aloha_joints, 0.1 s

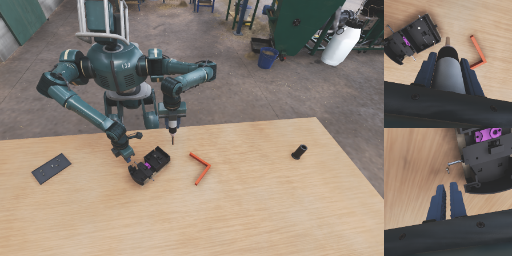R joints 111 -5 -127 68 -53 65 -69, 504 40 75, 0 1 -100, 80 60 0, 8. L joints 112 51 -92 94 -75 104 -136, 466 267 252, 0 0 -100, 1 100 0, 37. Torso joints 286. Base. Camera 1007 230 863, -64 15 -75, 16 99 6
[1.959, 0.883, -1.602, 1.634, -1.303, 1.824, -2.377, 0.33, 1.934, -0.084, -2.225, 1.195, -0.922, 1.132, -1.207, 0.08, 0.286, 0.000, 0.000, 0.000]

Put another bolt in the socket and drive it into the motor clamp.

[1.961, 0.882, -1.601, 1.633, -1.302, 1.826, -2.376, 0.00, 1.911, -0.078, -2.205, 1.180, -0.950, 1.145, -1.104, 0.08, 0.286, 0.000, 0.000, 0.000]
